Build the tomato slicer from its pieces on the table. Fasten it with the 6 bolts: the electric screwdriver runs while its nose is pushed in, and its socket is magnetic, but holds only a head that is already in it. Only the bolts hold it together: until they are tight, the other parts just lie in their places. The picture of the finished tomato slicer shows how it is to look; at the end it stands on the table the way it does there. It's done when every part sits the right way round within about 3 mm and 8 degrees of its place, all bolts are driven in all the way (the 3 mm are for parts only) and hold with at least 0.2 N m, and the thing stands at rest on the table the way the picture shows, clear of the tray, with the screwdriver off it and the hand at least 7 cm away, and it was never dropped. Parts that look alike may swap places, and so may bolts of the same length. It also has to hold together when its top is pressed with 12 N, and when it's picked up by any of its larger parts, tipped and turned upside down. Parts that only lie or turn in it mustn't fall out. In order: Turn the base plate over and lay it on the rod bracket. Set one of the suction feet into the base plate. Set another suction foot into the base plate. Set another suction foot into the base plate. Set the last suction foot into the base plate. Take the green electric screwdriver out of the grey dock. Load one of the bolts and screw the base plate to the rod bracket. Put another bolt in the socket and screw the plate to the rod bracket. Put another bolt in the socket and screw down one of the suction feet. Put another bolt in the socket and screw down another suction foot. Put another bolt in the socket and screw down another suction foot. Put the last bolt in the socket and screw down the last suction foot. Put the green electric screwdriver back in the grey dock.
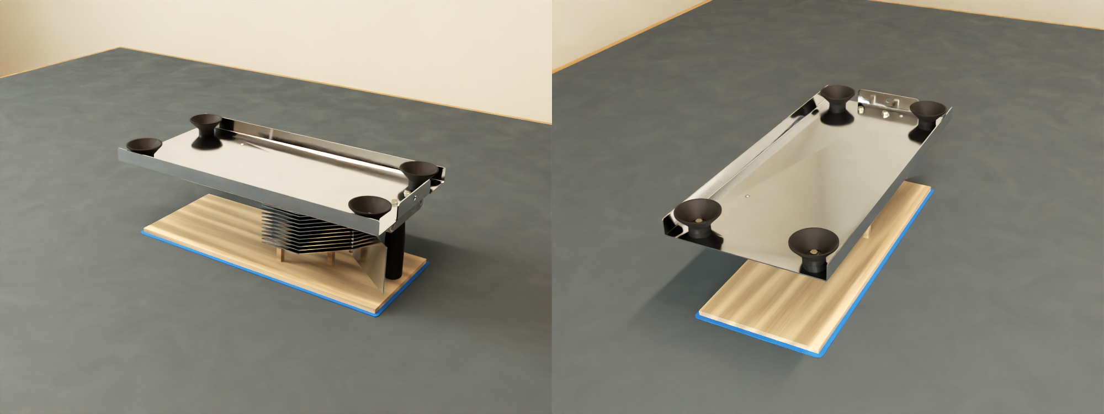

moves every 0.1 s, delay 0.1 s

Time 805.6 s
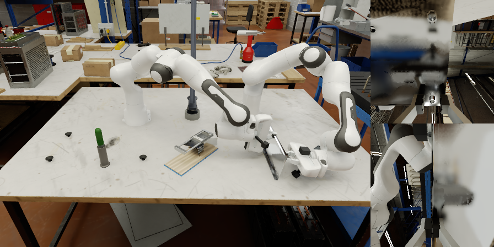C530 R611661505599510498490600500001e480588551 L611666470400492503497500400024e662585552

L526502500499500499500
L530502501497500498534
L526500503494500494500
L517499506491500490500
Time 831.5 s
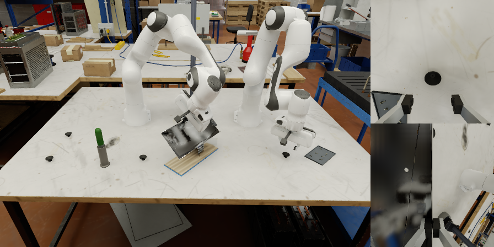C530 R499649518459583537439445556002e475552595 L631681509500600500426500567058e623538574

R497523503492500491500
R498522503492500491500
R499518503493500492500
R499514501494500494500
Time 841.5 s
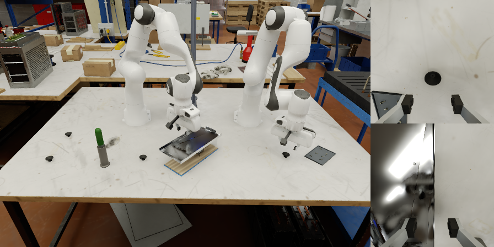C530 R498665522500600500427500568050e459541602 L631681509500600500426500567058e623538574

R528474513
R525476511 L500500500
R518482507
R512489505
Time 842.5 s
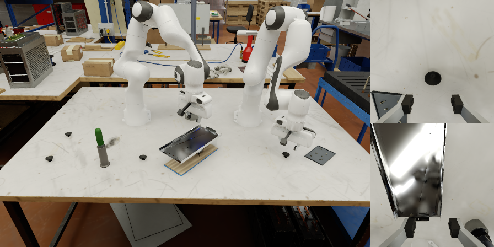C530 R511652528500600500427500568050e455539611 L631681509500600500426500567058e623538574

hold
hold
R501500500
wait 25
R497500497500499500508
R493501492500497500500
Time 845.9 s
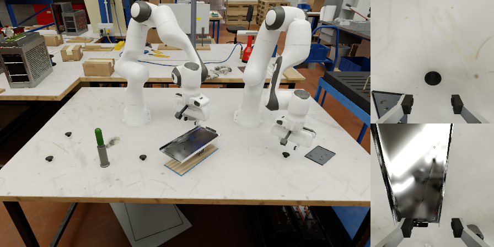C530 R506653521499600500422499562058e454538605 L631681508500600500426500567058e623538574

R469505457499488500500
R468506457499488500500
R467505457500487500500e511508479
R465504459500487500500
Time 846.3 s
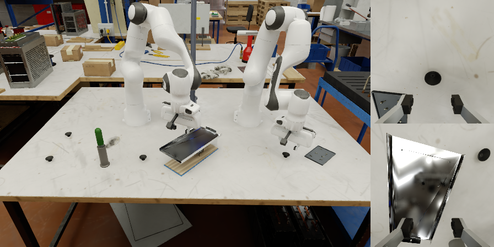C530 R493655503500600500412500547058e455539594 L631681509500600500426500567058e623538574

R465505460499487500500
R465506460499487500500
R465506461500486500500
R463504460500487500500
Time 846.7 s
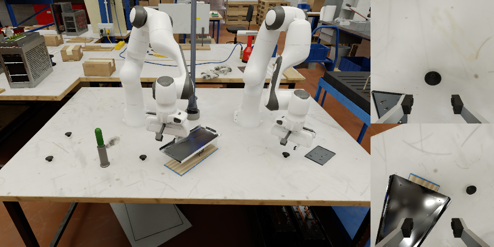C530 R478658486500600500404500528058e459543584 L631681508500600500426500567058e623538574

R463504460499487500500e506514472
R464505459499486500500
R465507460499486500500
R462506461500486499500
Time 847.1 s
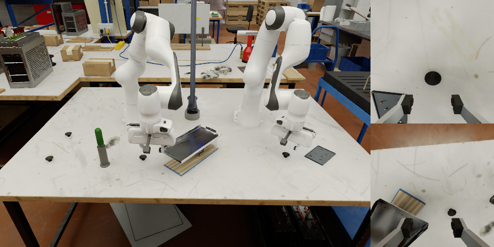C530 R463660469499600500400499507058e461549571 L631681509500600500426500567058e623538574

R460506465500484499500
R456506468499483500500e491514472
R455507472499482500500
R453508474499482500500
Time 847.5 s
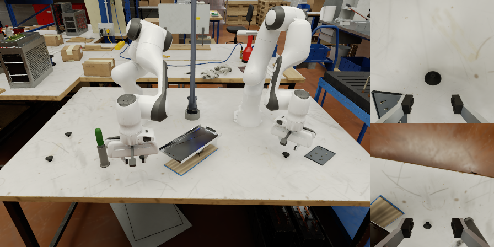C530 R446663454500600501402500482058e458556557 L631681509500600500426500567058e623538574

R451508475499482500500
R452507477499481500500
R451507484499481500500e481511480
R450507493499481500500
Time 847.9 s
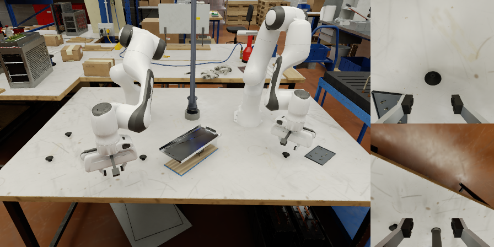C530 R425666443500600501411500455058e450561546 L631681509500600500426500567058e623538574

R449507502499480500500
R448507509499479500500
R449508513500479500500e479498495
R449509515500480500500
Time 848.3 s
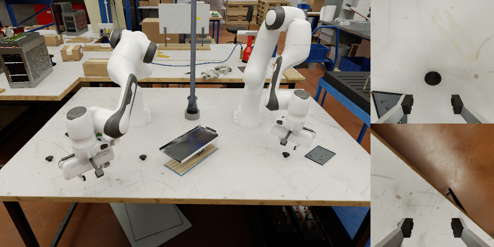C530 R403669443500600500429500430058e440563541 L631681509500600500426500567058e623538574

R450508518500480500500
R451506522500481500500
R456505525500482500500e481494502
R458507530500483500500
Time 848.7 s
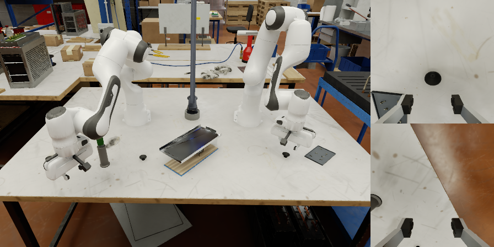C530 R382673451500600500453500412058e431561540 L631681509500600500426500567058e623538574

R460507533500484500500
R459506535500484500500
R460505536500484500500
R459506536500484500500e481494506
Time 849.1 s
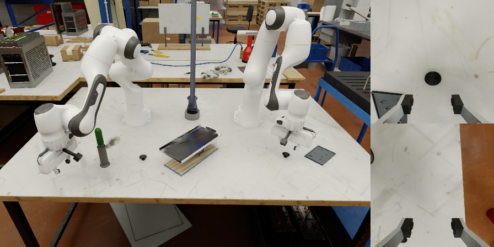C530 R364676465500600500478500403058e422558543 L631681508500600500426500567058e623538574

R461506536500485500500
R463507538500485500500
R463506539500485500500
R464506540500485500500
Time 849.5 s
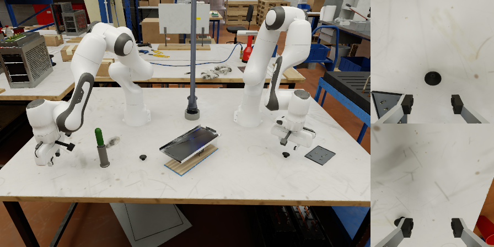C530 R348678481500600500502500400058e413555546 L631681508500600500426500567058e623538574

R466505538500486500500
R470505535501488500500e484499506
R477503527501491500500
R484502519500494500500
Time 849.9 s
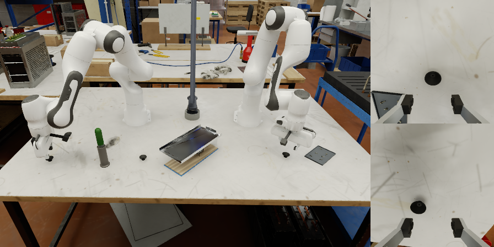C530 R334681496500600500523500403058e405554549 L631681509500600500426500567058e623538574

R490500511500497500500
R496500504500499500500
hold
hold
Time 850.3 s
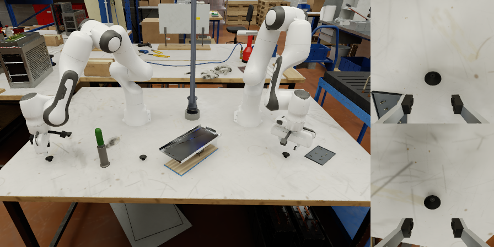C530 R329681502500600500529500404058e402554551 L631681508500600500426500567058e623538574

hold
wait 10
R500504500
R499511500
R499520500
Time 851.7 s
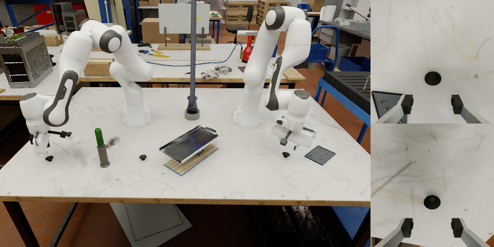C530 R329682502500600500529500404058e402554551 L631681509500600500426500567058e623538574

R499527499
R499527500
R499519500e496513490
R499510500
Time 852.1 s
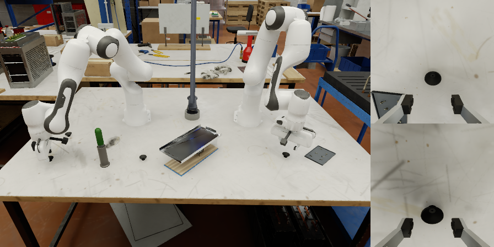C530 R328692502501600500529500404058e398560546 L631681508500600500426500567058e623538574

R500505500
R499503501
hold
R500500500
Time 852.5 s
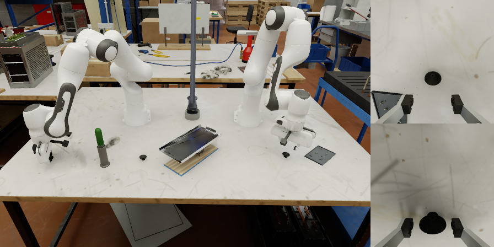C530 R328695502500600500529500404058e398562544 L631681508500600500426500567058e623538574

R501500500500500500493
hold
R500500500
R500500500500500500493
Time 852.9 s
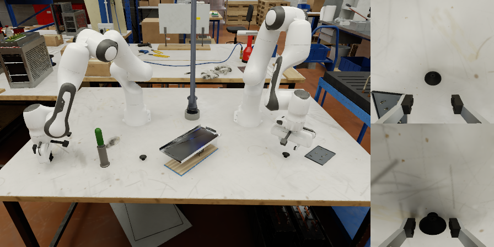C530 R328695502500600500529500404051e398562544 L631681509500600500426500567058e623538574

R500500500
R500500500500500500493
hold
R500500500500500500493
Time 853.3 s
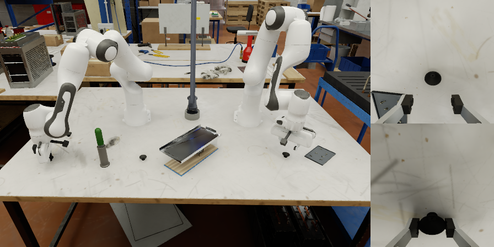C530 R328695502500600500529500404038e398562544 L631681509500600500426500567058e623538574

hold
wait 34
R500498500
R499492500
R501485498500499500500
